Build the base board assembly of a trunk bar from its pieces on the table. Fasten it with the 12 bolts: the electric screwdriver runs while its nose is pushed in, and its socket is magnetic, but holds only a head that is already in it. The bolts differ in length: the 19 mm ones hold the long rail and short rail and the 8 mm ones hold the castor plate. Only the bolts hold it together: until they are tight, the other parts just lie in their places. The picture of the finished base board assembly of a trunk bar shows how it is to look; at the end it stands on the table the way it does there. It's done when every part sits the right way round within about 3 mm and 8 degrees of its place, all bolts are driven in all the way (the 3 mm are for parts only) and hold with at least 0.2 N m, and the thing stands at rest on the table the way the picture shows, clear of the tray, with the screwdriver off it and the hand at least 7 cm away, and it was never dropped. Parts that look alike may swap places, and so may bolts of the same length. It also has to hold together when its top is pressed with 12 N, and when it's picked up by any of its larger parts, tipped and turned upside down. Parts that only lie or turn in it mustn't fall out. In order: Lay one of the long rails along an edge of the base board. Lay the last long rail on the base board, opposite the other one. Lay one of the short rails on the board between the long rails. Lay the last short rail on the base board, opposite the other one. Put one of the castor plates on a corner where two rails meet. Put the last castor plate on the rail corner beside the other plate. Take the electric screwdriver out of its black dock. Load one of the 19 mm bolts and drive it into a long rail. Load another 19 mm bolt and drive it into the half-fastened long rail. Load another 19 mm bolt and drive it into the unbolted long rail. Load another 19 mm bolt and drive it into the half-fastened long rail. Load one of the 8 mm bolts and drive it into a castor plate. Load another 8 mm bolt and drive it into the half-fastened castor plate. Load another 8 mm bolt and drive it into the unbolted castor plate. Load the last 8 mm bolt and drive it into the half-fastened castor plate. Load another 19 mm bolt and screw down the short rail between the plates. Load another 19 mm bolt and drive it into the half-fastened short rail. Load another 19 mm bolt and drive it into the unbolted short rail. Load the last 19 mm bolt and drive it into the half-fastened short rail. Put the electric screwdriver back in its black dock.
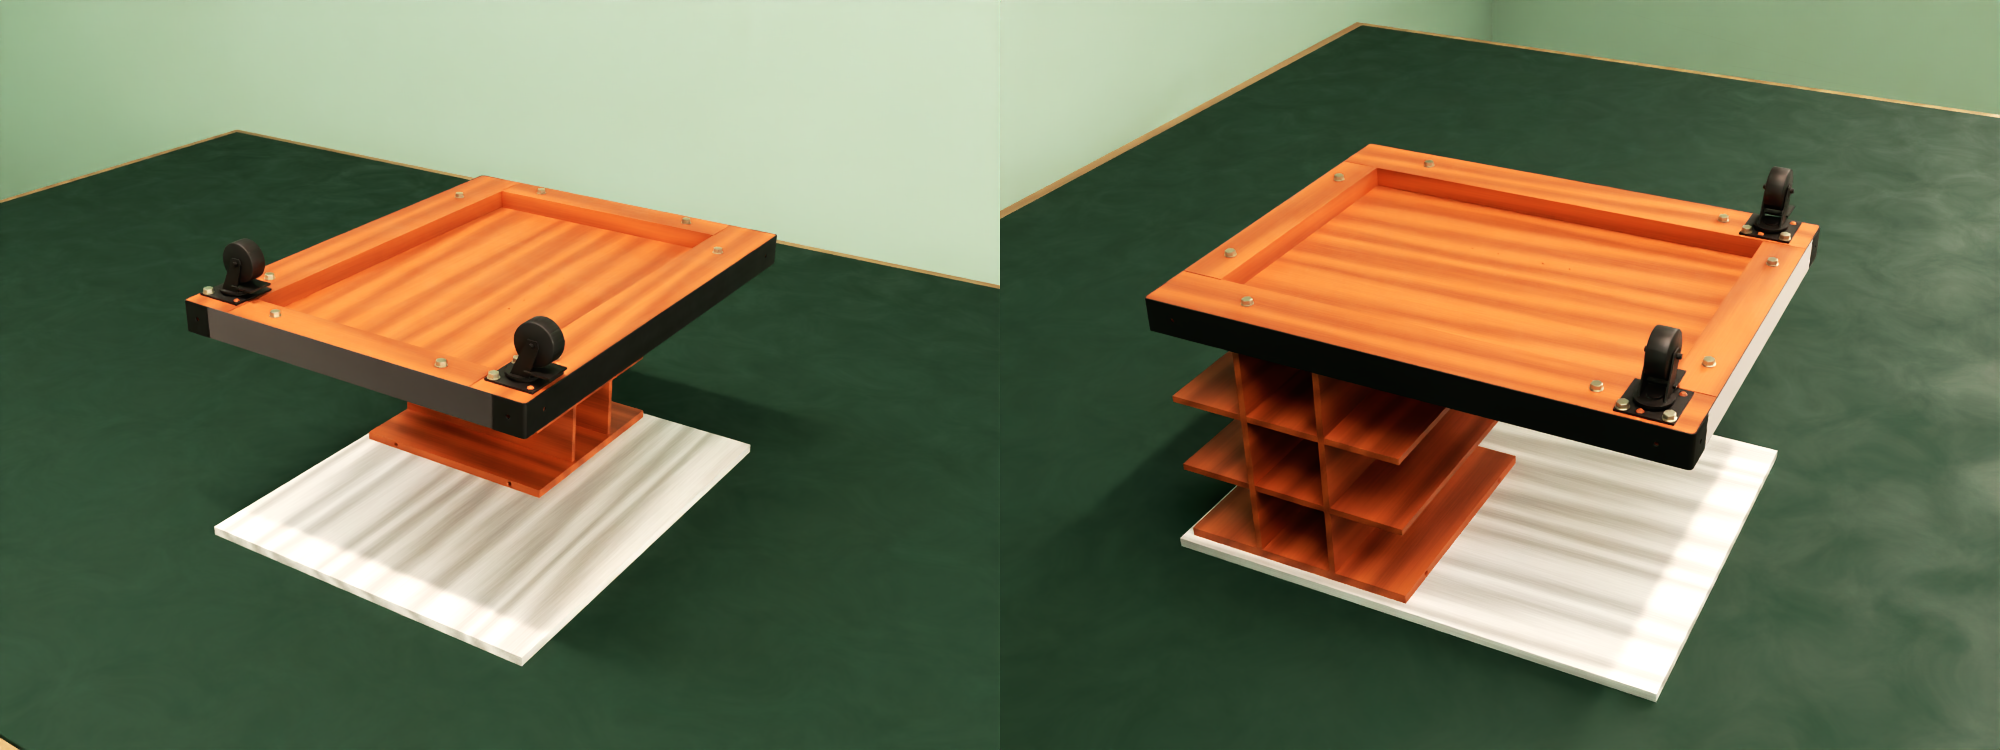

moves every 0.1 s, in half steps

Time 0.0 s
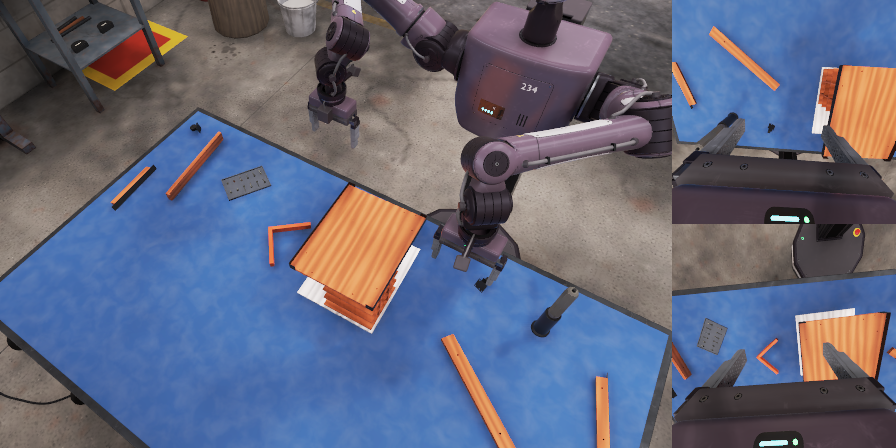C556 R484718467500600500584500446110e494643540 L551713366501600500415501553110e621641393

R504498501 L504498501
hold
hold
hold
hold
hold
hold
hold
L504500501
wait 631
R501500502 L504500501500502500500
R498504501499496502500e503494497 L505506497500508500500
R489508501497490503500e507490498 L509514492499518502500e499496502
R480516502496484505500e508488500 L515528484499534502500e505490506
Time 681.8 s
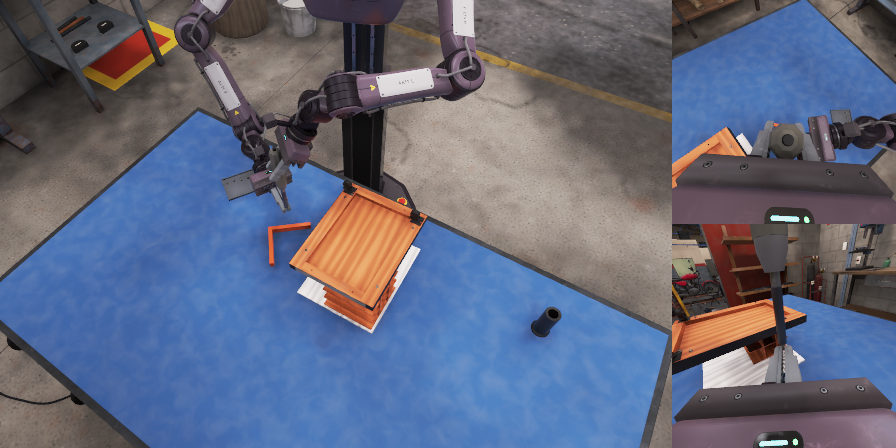C556 R450755435545521413411500454002e392678529 L446715433444581483471499596029e556670466

hold
hold
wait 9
L504500501
L503504503
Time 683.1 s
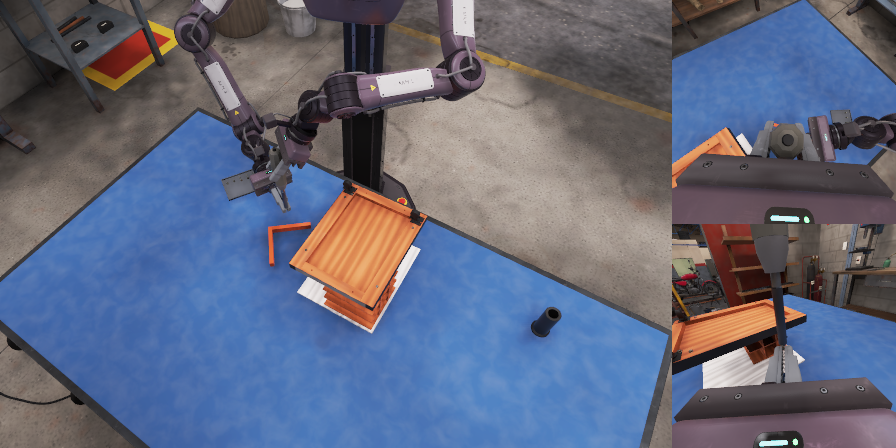C556 R450755435545521413411500454002e392678529 L445715433444581483471499596029e556670466

L503508503
L503510503
L504510501
L503508503
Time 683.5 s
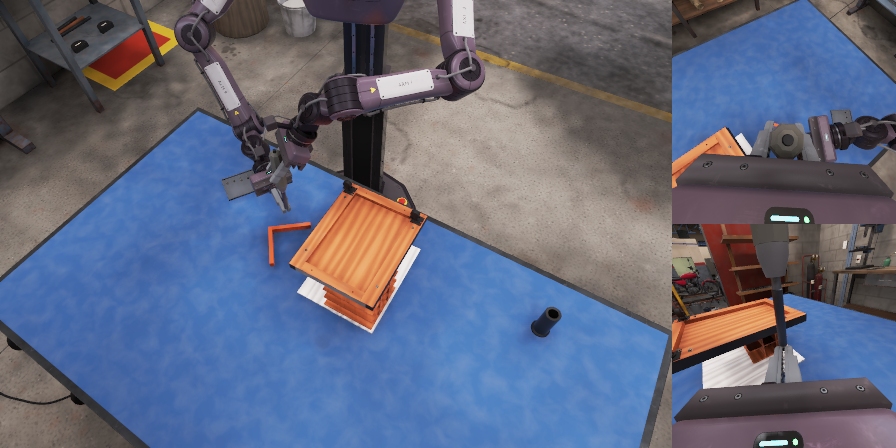C556 R450756435545522414411500454002e392678529 L445717433444581483470499596029e556670467

R504494501496500499500 L503506503
R504492501495500496500
R502492501489500495500
R504494501484500491500
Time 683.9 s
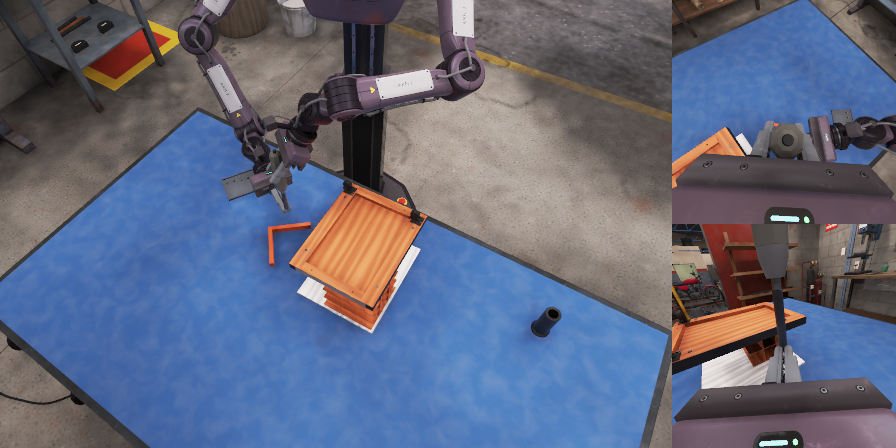C556 R450756435546516413411500454002e394680529 L445717433444581483470499596029e556670467

R504494501480498490500
R504494499478500489500
R502492501483500493500
R503496503493500496500
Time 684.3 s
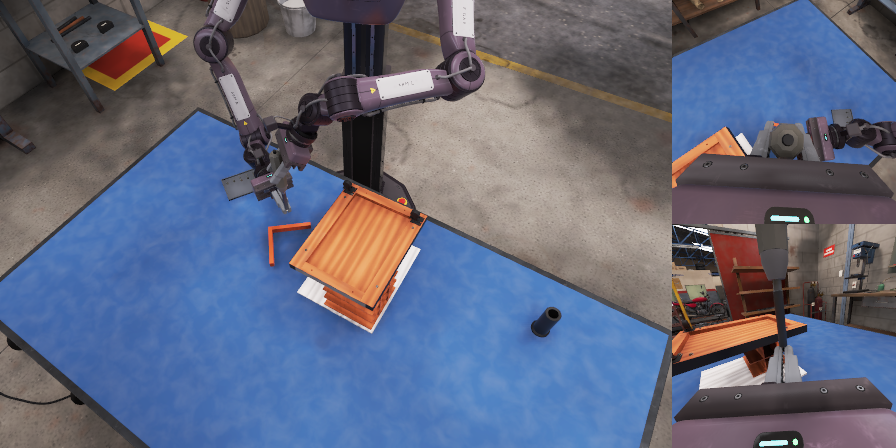C556 R450755434547503412412500453002e402688530 L445717433444581483470499595029e556671467

hold
R503496503498500499500 L503500505
L503496505
R502494501 L503496503
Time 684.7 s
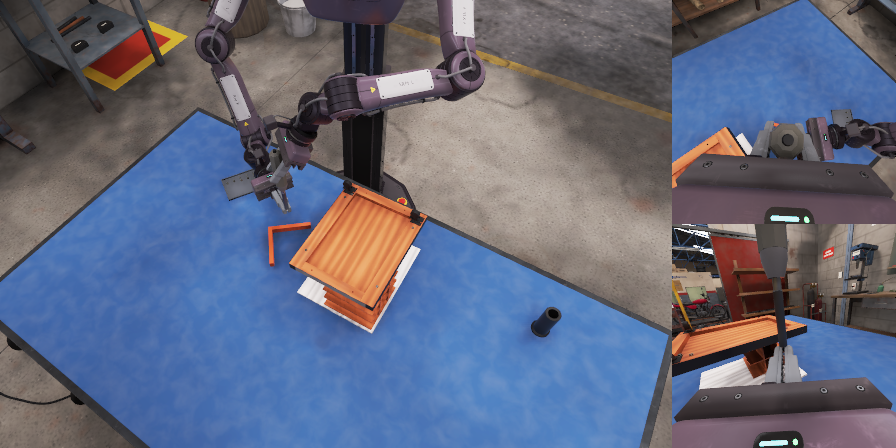C556 R450755434547502412412501453002e403688530 L446716433444581483470500596029e556670467

L503496503
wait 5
L501498502500500500500
hold
hold
hold
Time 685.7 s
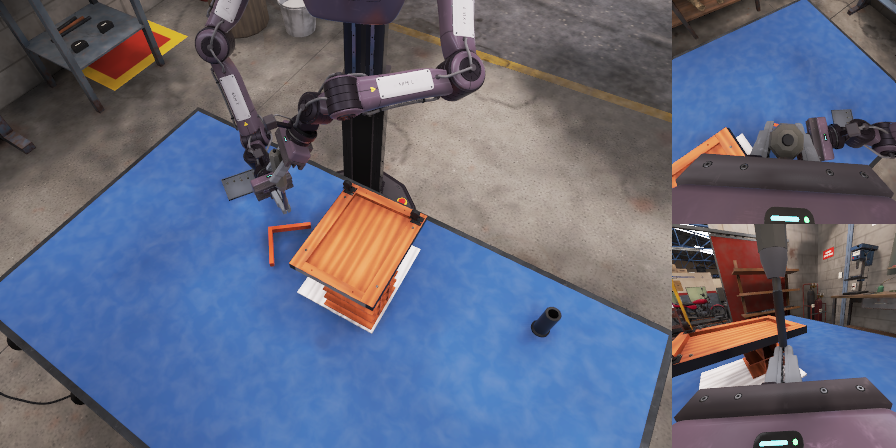C556 R450755434547502412412501453002e403688530 L445716433444581483470500596029e556670467

hold
hold
hold
hold
hold
hold
hold
hold
hold
hold
hold
L503498503
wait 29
R503496503500500500508
R503498503
hold
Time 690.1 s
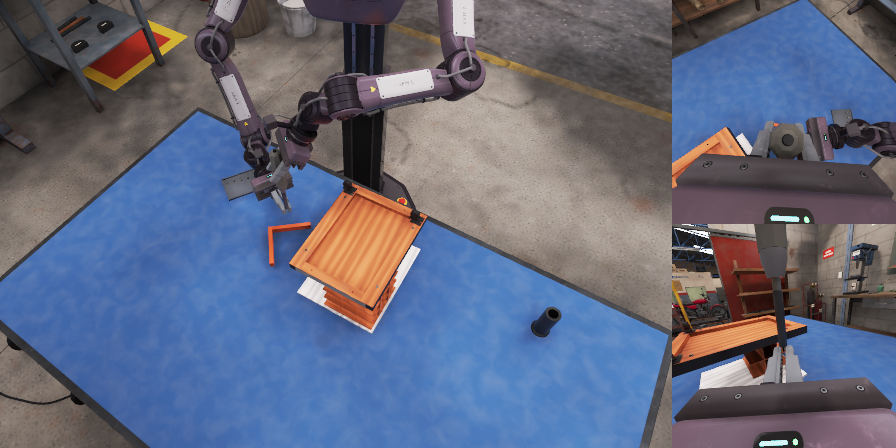C556 R450755434547502412412501453010e403688530 L445716433444581483471500596029e556670467

hold
hold
R500498508
R493498515
R483500530505500504500e474482505
